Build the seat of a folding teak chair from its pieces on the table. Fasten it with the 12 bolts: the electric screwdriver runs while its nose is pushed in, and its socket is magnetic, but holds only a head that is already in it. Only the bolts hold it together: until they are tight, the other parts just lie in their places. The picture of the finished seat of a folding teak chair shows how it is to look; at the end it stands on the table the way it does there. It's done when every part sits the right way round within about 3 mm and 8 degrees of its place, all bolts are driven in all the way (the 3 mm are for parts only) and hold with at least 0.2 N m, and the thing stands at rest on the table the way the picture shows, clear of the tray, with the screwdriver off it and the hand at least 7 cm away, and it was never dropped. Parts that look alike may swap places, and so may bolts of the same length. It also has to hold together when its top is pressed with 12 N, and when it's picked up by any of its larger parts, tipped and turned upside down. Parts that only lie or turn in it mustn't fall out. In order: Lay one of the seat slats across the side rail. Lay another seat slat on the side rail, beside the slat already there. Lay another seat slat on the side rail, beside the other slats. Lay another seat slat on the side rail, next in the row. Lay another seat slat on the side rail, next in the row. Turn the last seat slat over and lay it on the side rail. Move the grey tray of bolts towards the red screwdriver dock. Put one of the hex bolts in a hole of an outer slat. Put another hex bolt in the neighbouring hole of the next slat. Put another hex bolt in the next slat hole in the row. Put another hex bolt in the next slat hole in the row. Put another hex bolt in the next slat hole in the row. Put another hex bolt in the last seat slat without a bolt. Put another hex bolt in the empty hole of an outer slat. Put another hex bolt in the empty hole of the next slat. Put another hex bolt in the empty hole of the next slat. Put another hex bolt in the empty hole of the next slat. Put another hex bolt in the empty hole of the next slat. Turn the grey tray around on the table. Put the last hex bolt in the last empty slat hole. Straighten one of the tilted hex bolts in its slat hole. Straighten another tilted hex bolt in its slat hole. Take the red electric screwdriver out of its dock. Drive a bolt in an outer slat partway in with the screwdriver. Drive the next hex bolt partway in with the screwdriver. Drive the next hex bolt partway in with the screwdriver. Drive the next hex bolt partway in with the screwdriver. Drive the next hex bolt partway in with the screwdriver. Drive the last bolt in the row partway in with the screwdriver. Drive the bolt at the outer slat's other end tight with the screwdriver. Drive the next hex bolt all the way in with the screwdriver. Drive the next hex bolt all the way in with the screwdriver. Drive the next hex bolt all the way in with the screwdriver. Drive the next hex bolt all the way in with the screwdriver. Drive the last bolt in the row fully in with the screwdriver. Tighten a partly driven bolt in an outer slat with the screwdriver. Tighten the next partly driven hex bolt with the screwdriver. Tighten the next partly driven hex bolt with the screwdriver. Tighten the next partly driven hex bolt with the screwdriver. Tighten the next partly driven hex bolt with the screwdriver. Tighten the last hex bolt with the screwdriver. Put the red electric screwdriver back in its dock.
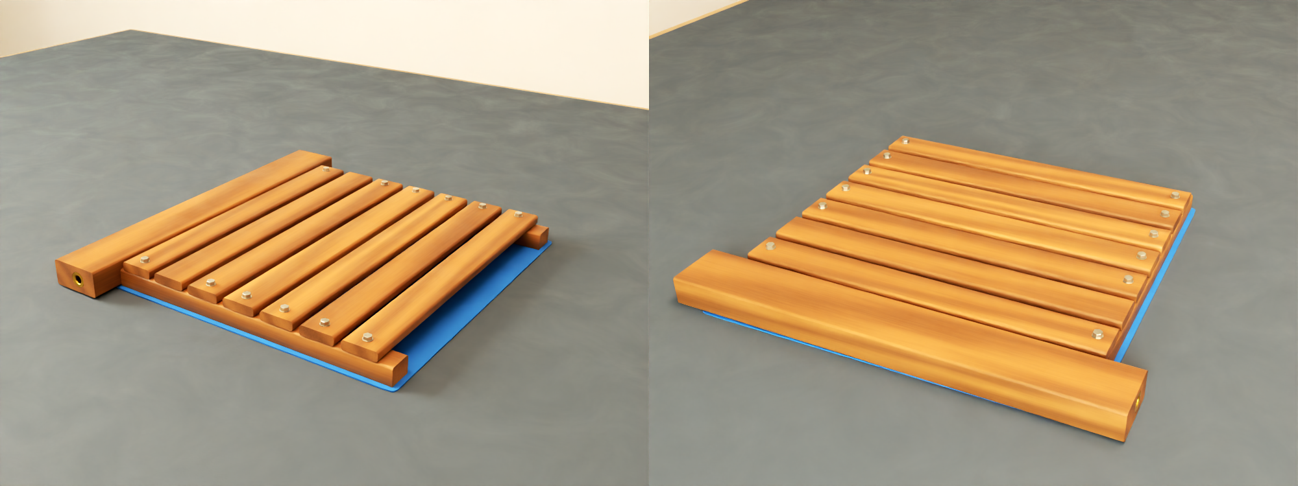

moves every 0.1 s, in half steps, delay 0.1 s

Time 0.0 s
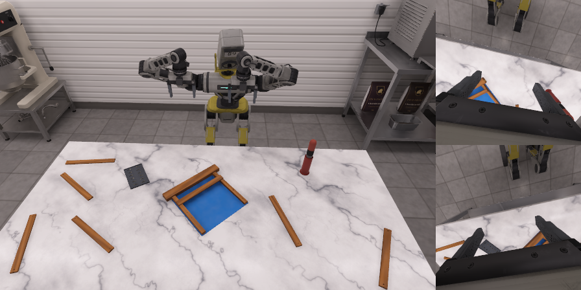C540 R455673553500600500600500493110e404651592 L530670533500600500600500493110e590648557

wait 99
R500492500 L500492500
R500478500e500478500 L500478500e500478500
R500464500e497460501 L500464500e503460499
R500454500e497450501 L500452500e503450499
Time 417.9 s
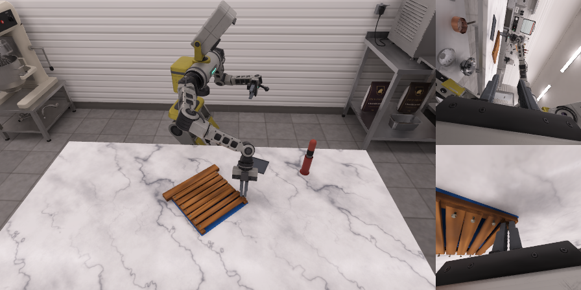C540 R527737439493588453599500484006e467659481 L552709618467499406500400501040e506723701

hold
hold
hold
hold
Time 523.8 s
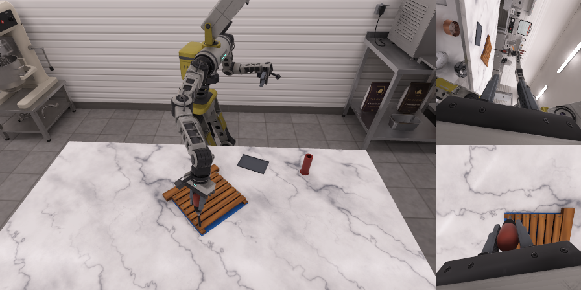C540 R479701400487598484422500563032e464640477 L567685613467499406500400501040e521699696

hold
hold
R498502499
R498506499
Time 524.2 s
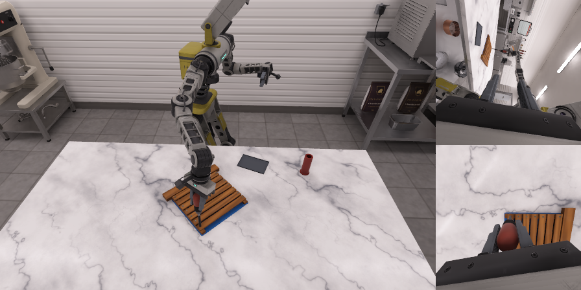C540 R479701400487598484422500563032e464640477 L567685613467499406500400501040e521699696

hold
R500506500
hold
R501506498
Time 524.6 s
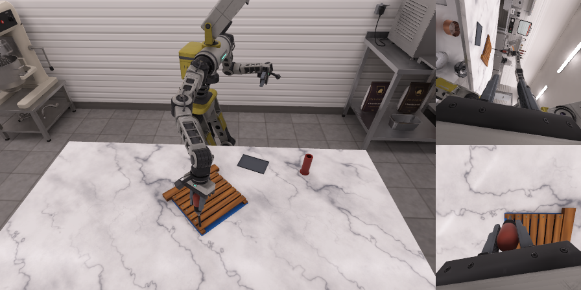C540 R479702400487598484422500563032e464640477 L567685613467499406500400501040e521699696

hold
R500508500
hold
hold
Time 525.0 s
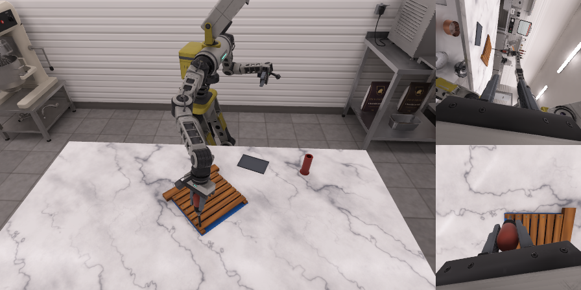C540 R479702400487598484422500563032e464640477 L567685613467499406500400501040e521699696

hold
hold
R501508498
hold
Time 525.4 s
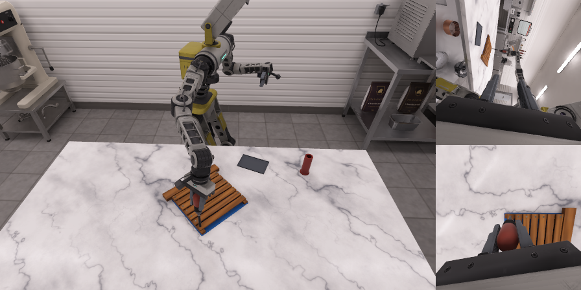C540 R479702400487598484422500563032e464640477 L567685613467499406500400501040e521699696

hold
R498508499
hold
hold
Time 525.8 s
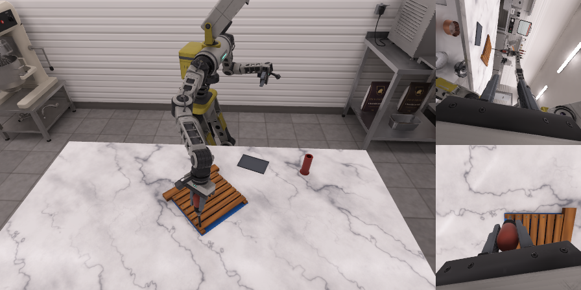C540 R479702400487598484422500563032e464640477 L567685613467499406500400501040e521699696

R501508498
hold
hold
hold
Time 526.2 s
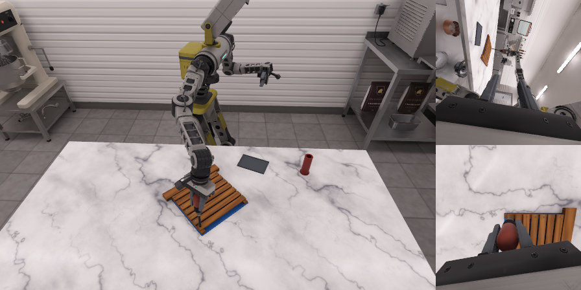C540 R479702400487598484422500563032e464641477 L567685613467499406500400501040e521699696

hold
hold
hold
hold
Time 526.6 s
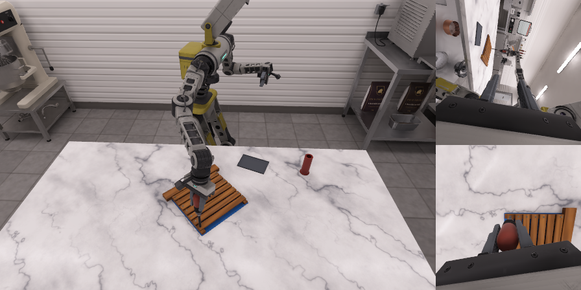C540 R479702400487598484422500563032e464641477 L567685613467499406500400501040e521699696

R500508500
hold
hold
hold
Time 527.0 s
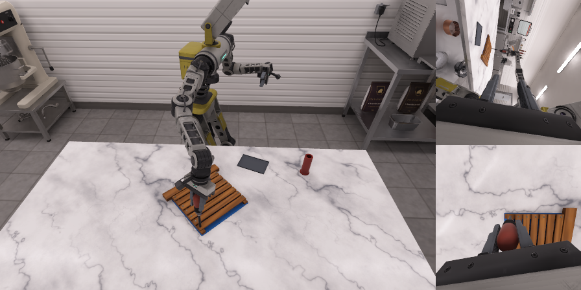C540 R479703400487598484422500563032e464640477 L567685613467499406500400501040e521699696

R501508498
hold
hold
R498508499
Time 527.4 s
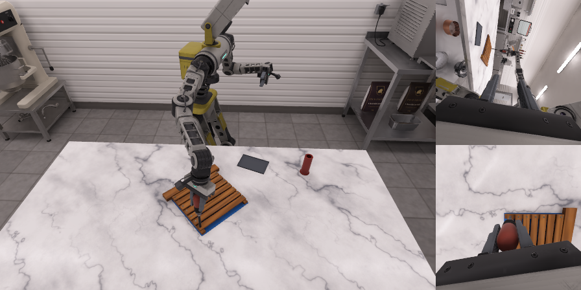C540 R479703400487598484422500563032e464641477 L567685613467499406500400501040e521699696

hold
hold
R501508498
hold
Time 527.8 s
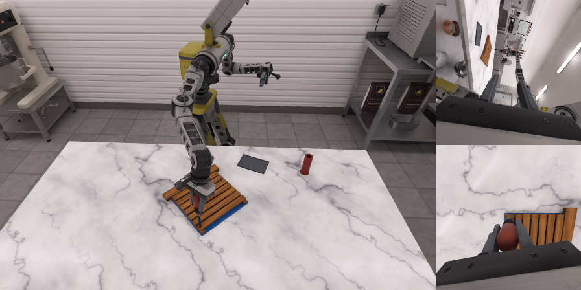C540 R479703400488598484422500563032e464641477 L567685613467499406500400501040e521699696

hold
R500508500
hold
hold
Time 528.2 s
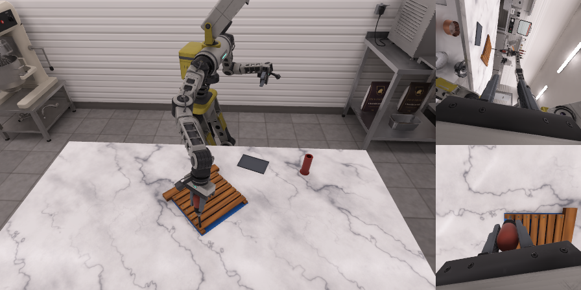C540 R479703400487598484422500563032e464641477 L567685613467499406500400501040e521699696

R499508497
hold
R501508498
R500508500
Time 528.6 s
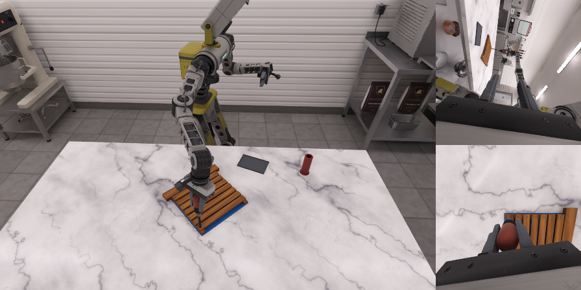C540 R479703400487598484422500563032e464641477 L567685613467499406500400501040e521699696

hold
hold
hold
hold
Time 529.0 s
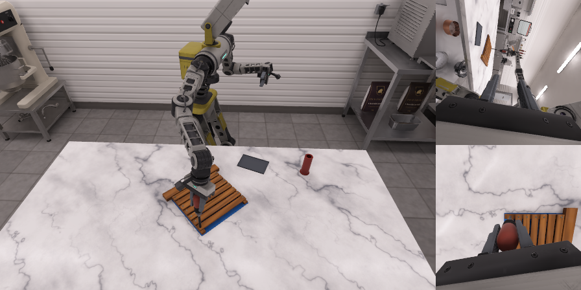C540 R479703400487598484422500563032e464641477 L567685613467499406500400501040e521699696

hold
hold
hold
hold
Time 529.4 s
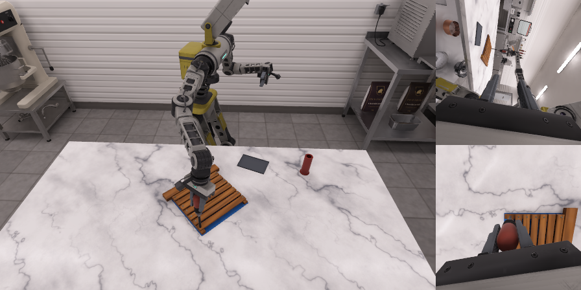C540 R479703400487598484422500563032e464641477 L567685613467499406500400501040e521699696

hold
hold
R500498500
R500486500
R496478505
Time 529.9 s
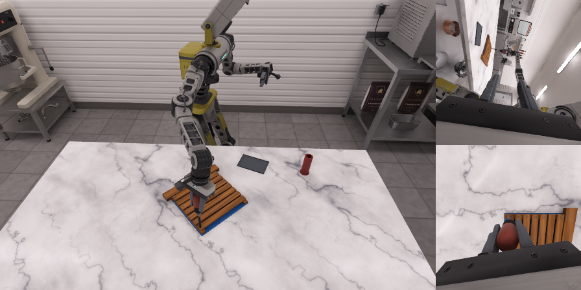C540 R479703400487598484422500563032e464640477 L567685613467499406500400501040e521699696

R488468514
R481474525
R476490531
R480502526
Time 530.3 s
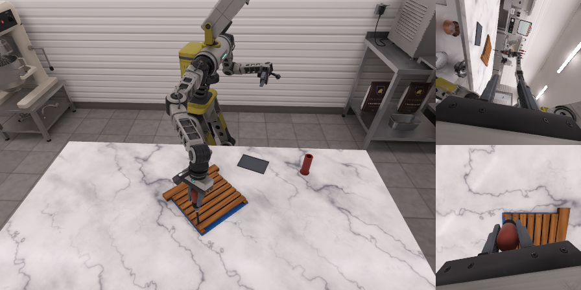C540 R477698403487598484422500563032e457638479 L567685613467499406500400501040e521699696

R488506514
R496504505
R499500502
hold
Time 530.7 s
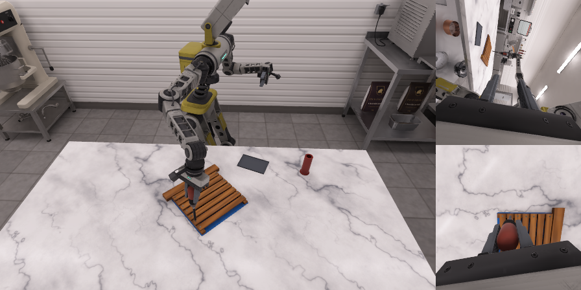C540 R474699407487598484422500563032e451636481 L567685613467499406500400501040e521699696

hold
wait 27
R500500500
R501504498
R502506496
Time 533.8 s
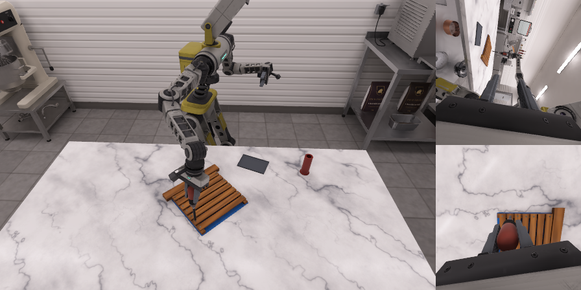C540 R474699407487598484422500563032e451636481 L567685613467499406500400501040e521699696

R501504498
R500504500
R499504502
R500504500
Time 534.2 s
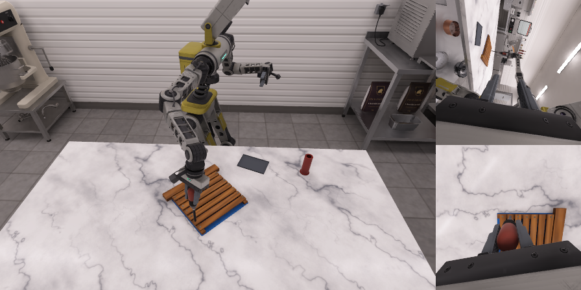C540 R474701406487598484422500563032e452636480 L567685613467499406500400501040e521699696

R500502500
R499502502
hold
hold
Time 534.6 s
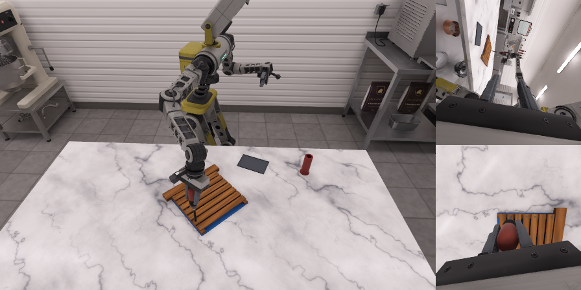C540 R474701407487598484422500563032e452636480 L567685613467499406500400501040e521699696

hold
hold
hold
R500502500
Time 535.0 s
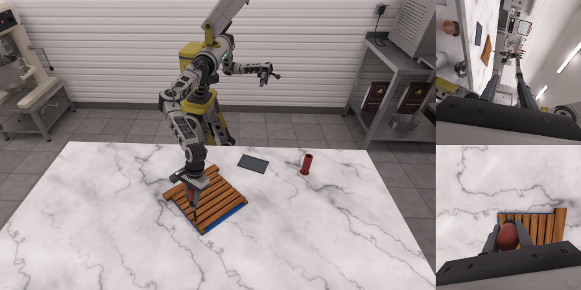C540 R474701407487598484422500563032e451636481 L567685613467499406500400501040e521699696

R500504500
R500506500
hold
R500506500
R500508500
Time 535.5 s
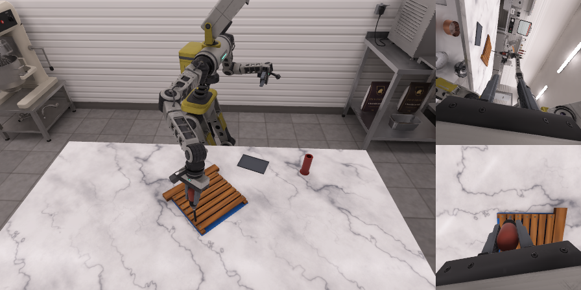C540 R474701407487598484422500563032e451636481 L567685613467499406500400501040e521699696

hold
hold
hold
R500508500
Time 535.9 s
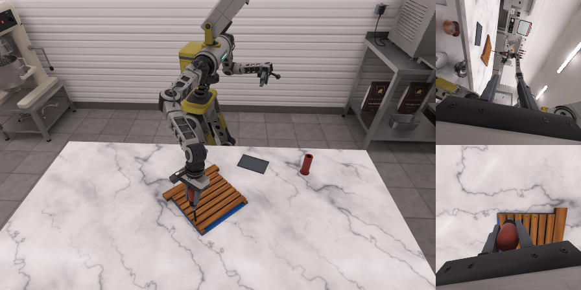C540 R474702407487598484422500563032e452636481 L567685613467499406500400501040e521699696

hold
hold
hold
R500508500
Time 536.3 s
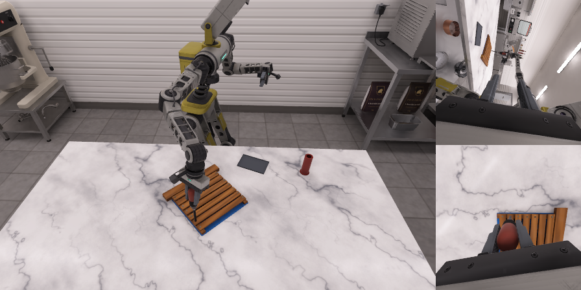C540 R474702407487598484422500563032e452636481 L567685613467499406500400501040e521699696

hold
hold
hold
R501508498
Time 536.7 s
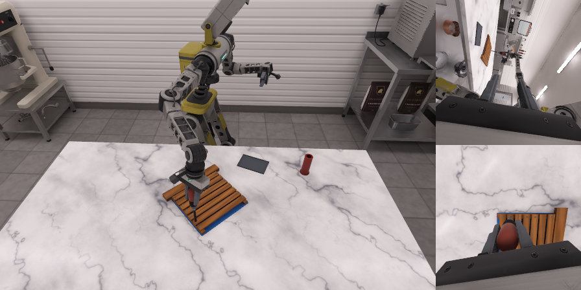C540 R474702407487598484422500563032e452636480 L567685613467499406500400501040e521699696

hold
hold
hold
hold
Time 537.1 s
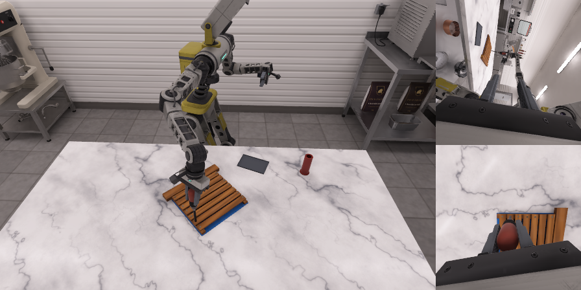C540 R474702407487598484422500563032e452636480 L567685613467499406500400501040e521699696

hold
hold
hold
R500506500
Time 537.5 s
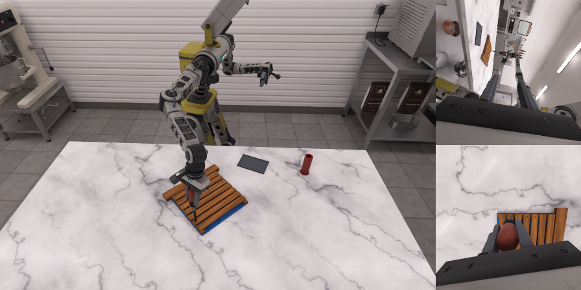C540 R474702407487598484422500563032e452636480 L567685613467499406500400501040e521699696

hold
hold
hold
hold
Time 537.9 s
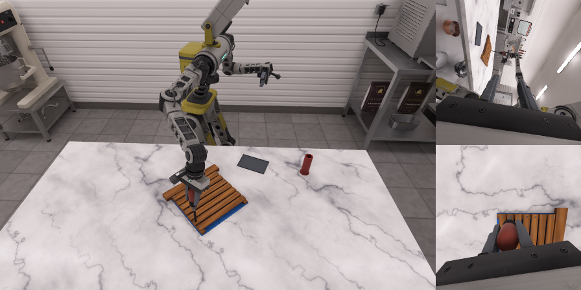C540 R474702407487598484422500563032e452636480 L567685613467499406500400501040e521699696

hold
hold
R500506500
hold
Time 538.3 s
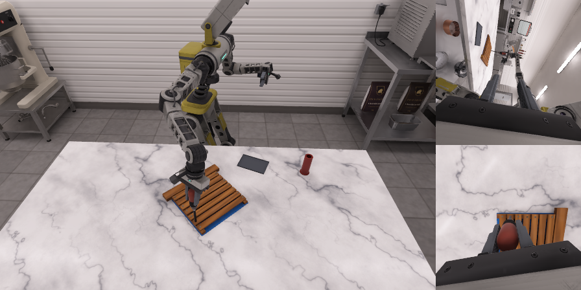C540 R474703407487598484422500563032e452636480 L567685613467499406500400501040e521699696

hold
R498506499
hold
R500506500
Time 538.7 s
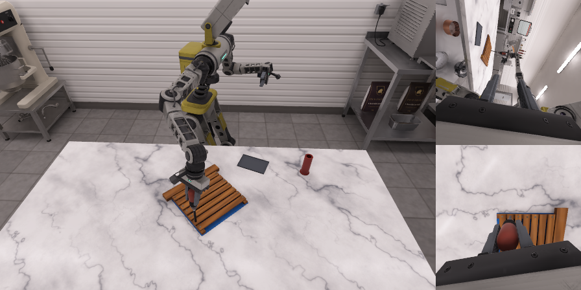C540 R474703407487598484422500563032e452636480 L567685613467499406500400501040e521699696

R500508500
hold
hold
hold
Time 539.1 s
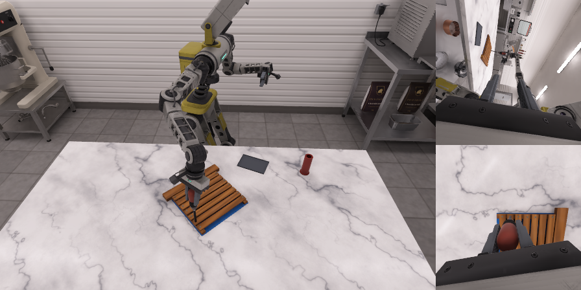C540 R474703407487598484422500563032e452636480 L567685613467499406500400501040e521699696

hold
R500508500
hold
hold
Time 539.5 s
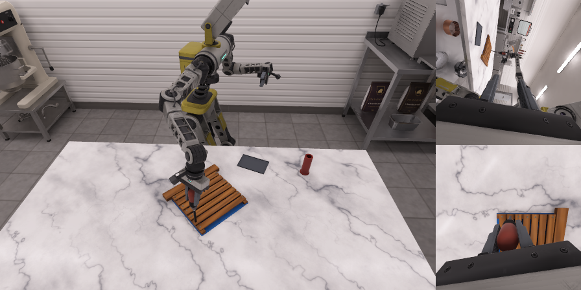C540 R474703407487598484422500563032e452636480 L567685613467499406500400501040e521699696

hold
R498508499
hold
hold
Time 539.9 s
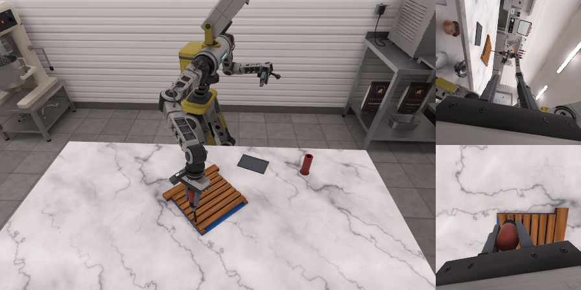C540 R474703407487598484422500563032e452636480 L567685613467499406500400501040e521699696

R500508500
hold
hold
hold
